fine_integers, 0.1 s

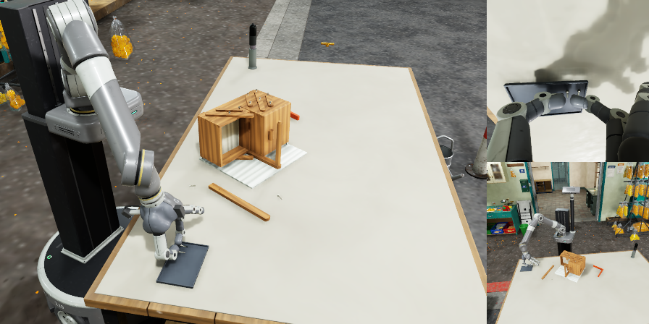R 606 -273 25, 18 17 -97, -26 96 12, 6, tips 0 -16 158, 30 125 157, 0 14 160, -30 124 157. Base. Camera 1168 -934 855, -40 73 -55, 88 48 0
60569,-27257,2457,-3685,29088,2231,648,0,-1606,15763,3034,12452,15721,0,1372,15963,-3034,12447,15707,0,0,0

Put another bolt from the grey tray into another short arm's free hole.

60619,-27239,2244,-3621,29094,2226,626,0,-1526,15755,3034,12389,15762,0,1382,15956,-3034,12527,15674,0,4,-1
